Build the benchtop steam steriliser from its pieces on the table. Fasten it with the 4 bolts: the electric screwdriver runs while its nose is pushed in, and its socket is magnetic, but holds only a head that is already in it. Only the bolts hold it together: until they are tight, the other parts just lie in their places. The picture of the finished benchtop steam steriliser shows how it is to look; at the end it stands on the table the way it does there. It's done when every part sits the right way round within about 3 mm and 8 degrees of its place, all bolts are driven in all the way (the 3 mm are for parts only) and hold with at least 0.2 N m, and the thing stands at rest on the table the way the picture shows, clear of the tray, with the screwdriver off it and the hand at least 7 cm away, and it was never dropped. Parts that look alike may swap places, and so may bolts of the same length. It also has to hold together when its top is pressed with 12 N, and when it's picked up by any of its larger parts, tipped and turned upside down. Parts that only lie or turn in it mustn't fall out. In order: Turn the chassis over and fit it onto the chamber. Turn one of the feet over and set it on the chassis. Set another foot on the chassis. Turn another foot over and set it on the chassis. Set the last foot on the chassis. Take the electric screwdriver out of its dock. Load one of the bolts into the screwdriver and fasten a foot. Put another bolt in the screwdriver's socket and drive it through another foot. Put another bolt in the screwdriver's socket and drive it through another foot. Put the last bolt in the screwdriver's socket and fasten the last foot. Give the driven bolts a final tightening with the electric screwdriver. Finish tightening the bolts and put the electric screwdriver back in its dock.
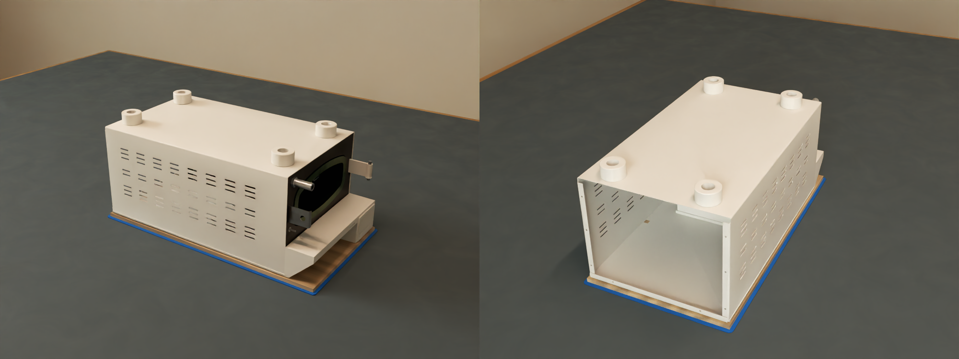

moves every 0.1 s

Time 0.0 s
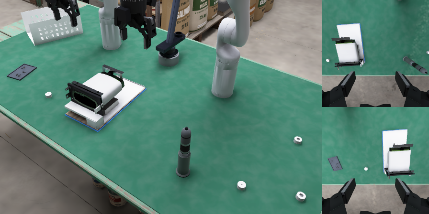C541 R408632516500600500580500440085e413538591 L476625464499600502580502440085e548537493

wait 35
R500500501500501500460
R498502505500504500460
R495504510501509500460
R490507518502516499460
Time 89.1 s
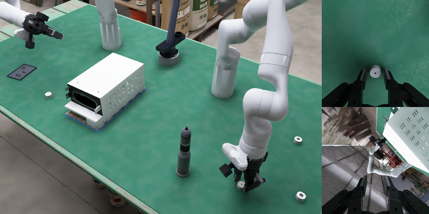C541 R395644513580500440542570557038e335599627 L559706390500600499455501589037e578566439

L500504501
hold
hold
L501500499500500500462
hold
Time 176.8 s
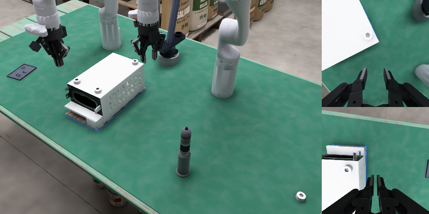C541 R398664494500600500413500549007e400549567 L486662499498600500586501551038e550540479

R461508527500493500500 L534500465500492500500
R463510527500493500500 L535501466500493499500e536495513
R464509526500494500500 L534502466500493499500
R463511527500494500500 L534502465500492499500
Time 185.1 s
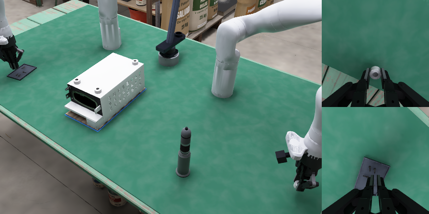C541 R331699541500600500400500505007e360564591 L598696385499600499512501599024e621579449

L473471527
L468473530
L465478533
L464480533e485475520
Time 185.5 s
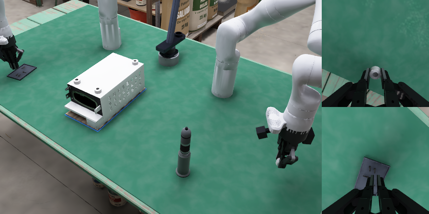C541 R331699541500600500400500505007e360564591 L584685398500600499512501599024e614565458

L464483535
L463484536
L462485537
L461486537
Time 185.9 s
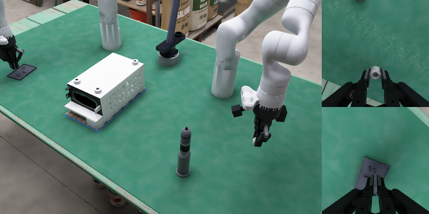C541 R331699541500600500400500505007e360564591 L569678413500600499512501599024e606555467

L462487537
L462487536
L463488536e481484519
L463489536
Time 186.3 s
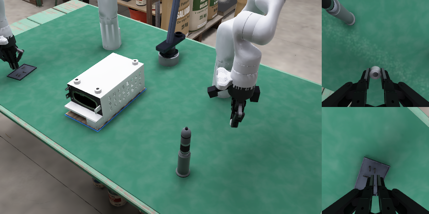C541 R331699541500600500400500505007e360564591 L553673429500600499512501599024e596546475

L463490537
L462490537
L462491537
L463492537
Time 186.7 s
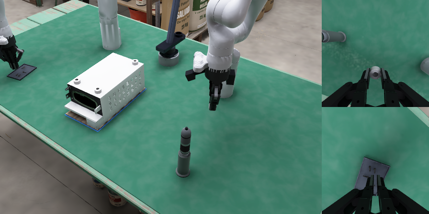C541 R331699541500600500400500505007e360564591 L539670442500600499512501599024e585540484

L462492537
L461492537e481494513
L460493537
L461494537
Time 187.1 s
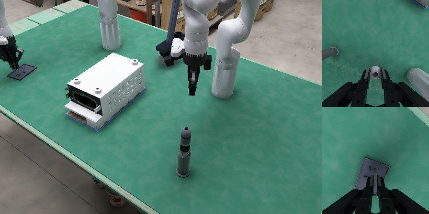C541 R331699541500600500400500505007e360564591 L521666460500600499512501599024e576537490

L461494536
L462494536
L461495537
L460495537
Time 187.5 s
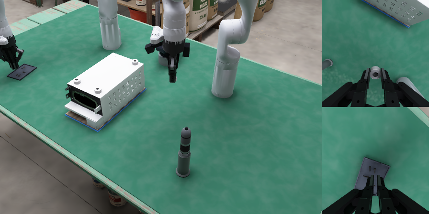C541 R331699541500600500400500505007e360564591 L504664476500600499512501599024e567536490

L461495537
L462495537
L462496537e470506483
L461497538
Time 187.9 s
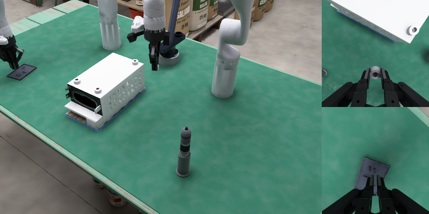C541 R331699541500600500400500505007e360564591 L489662491500600499512501599024e556538484

L461497539
L461497539
L461498538
L460499537
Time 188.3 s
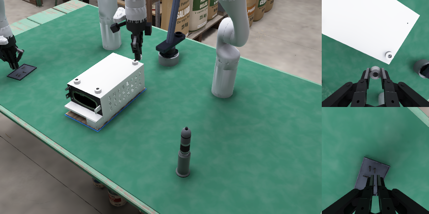C541 R331699541500600500400500505007e360564591 L472661507500600499512501599024e538542481

L460500538e454514501
L461502538
L464505536
L467506533
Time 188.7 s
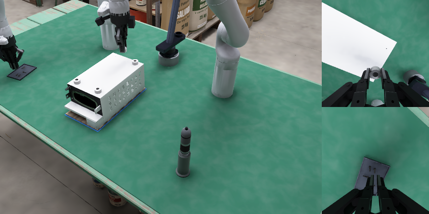C541 R331699541500600500400500505007e360564591 L458662521500600499512501599024e518549483

L472508527
L478509522
L486507513
L493504506
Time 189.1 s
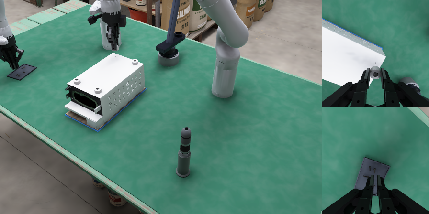C541 R331699541500600500400500505007e360564591 L448665531500600499512501599024e506554488

L498501502
hold
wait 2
L500500499
hold
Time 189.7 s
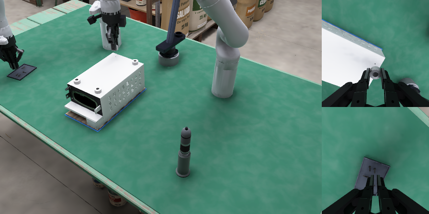C541 R331699541500600500400500505007e360564591 L448666531500600499512501599024e506554488

hold
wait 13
L500501500
L499504500
L499508500
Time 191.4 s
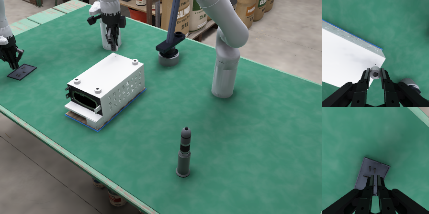C541 R331699541500600500400500505007e360564591 L448666531499600499512501599024e505555488

L500513500
L500514500
L500514500e494505496
L500511500
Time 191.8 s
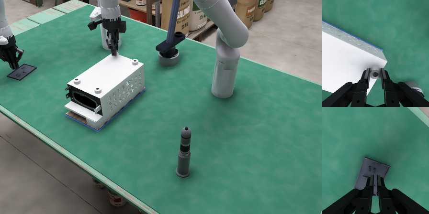C541 R331699541500600500400500505007e360564591 L448672531500600499512501599024e503557487

L500508500
L499504500
hold
L500501500500500500514
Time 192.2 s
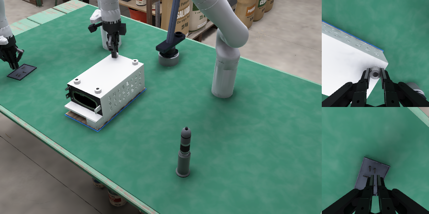C541 R331699541500600500400500505007e360564591 L447674531500600499512501599024e502558487

hold
hold
hold
hold
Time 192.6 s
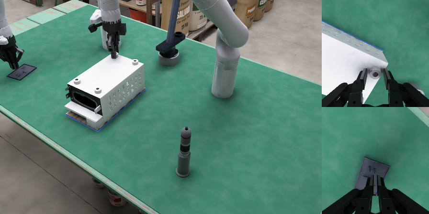C541 R331699541500600500400500505007e360564591 L447674531500600499512501599038e502558487

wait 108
L500498499
L500494499
L501488497500500500506
L504481493
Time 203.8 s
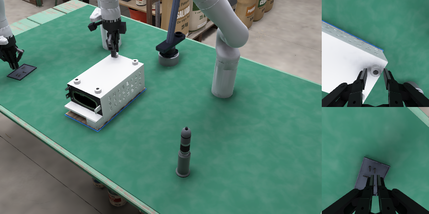C541 R331699541500600500400500505007e360564591 L448673531500600499512501599038e503557487

L507476484
L511473475
L516475467
L520479462
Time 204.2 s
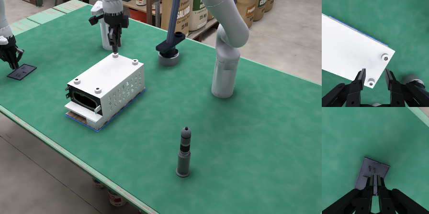C541 R331699541500600500400500505007e360564591 L452661521499600499512501599044e514551483

L522483460500500500500e538487484
L524486458
L524487457
L524490456
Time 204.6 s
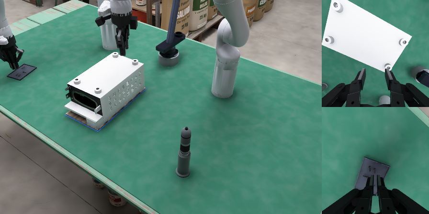C541 R331699541500600500400500505007e360564591 L462655503499600499512501599044e531545478

L524491455
L524491454
L523492455e530496493
L523493455
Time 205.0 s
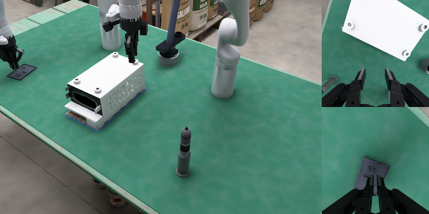C541 R331699541500600500400500505007e359564591 L472651484498600499512501599044e546542476

L523495454
L522496455
L523497455
L523496454
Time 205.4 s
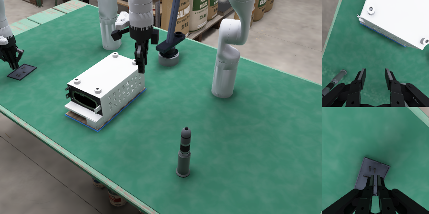C541 R331699541500600500400500505007e359564591 L482649465499600499512501599044e556542474

L524496453e519503489
L524496453
L524496453
L524497454
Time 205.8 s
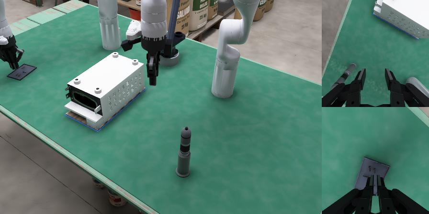C541 R331699541500600500400500505007e359564591 L490647448499600499512501599044e563543470

L524499455
L522499456
L522501456e512511480
L523503454
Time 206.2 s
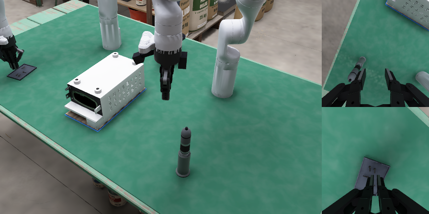C541 R331699541500600500400500505007e360564591 L501646427499600499512501599044e569547463

L523505455
L522506457
L520508463
L516508473
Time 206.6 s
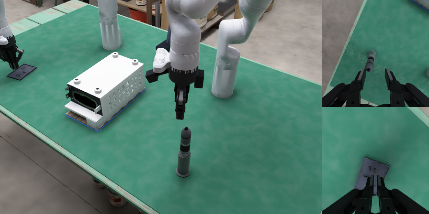C541 R331699541500600500400500505007e360564591 L511649409499600500512501599044e573552455

L509506484
L505504492
L502502496
hold
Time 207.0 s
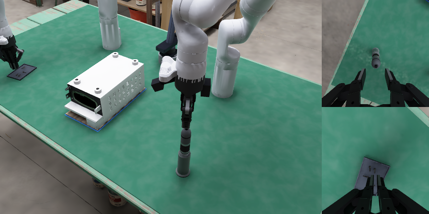C541 R331699541500600500400500505007e360564591 L514651404499600499512501599044e574554452

hold
hold
hold
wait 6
L500501500
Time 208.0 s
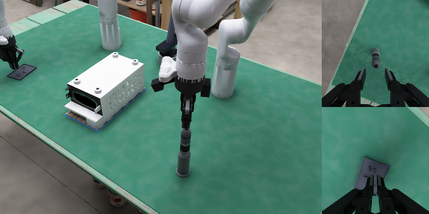C541 R331699541500600500400500505007e360564591 L513651404499600499512501599044e574554452

L500505500
L501510501
L501518501
L501523500e504507491
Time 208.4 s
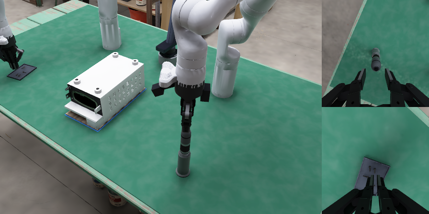C541 R331699541500600500400500505007e360564591 L514656404499600499512501599044e574555451

L501526500
L501525500
L500523501
L501520501
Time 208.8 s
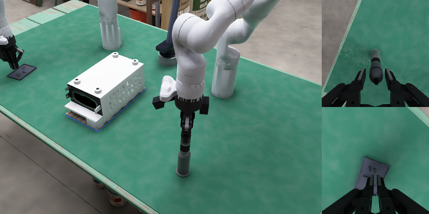C541 R331699541500600500400500505007e360564591 L514667404499600499512501599044e574558447

L500515500
L500512500
L499506501
hold
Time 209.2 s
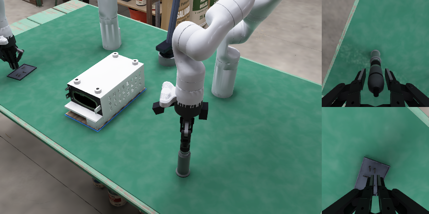C541 R331699541500600500400500505007e360564591 L514671405499600499512501599044e574559445

L500500500
L500500499500500500460
L500500500500500500460
L500500500500500500460
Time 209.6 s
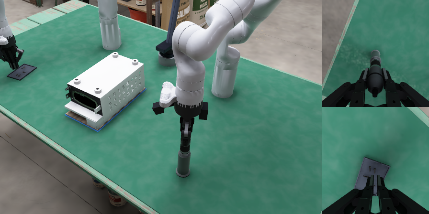C541 R331699541500600500400500505007e360564591 L514671405499600499512501599029e574559445

L500500500500500500470
hold
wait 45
R500503500500501500500
R501507502
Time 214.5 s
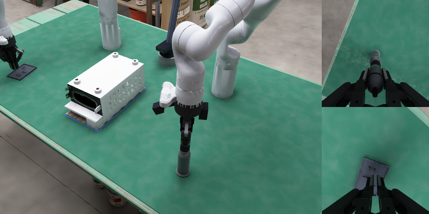C541 R331700541500600500400500506007e359564591 L514671405499600499512501599029e574559445

R502511503500502500500
R501511502
R500511501500502500500
R500511501
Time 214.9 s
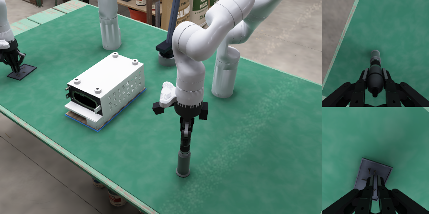C541 R331705542500600500400500508007e358566590 L514671405499600499512501599029e574559445

R500509501
R500506499
R500504500
R501505500
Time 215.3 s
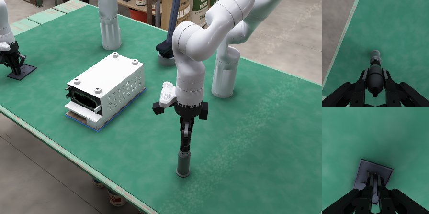C541 R331707542500600500400500508007e357568589 L514671405499600499512501599029e574559445

R501506501
R501506500
hold
hold
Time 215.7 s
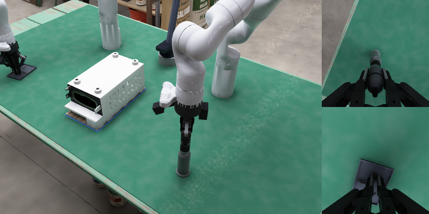C541 R331707542500600500400500509007e357568589 L514671405499600499512501599029e574559445

hold
hold
hold
Re502501491
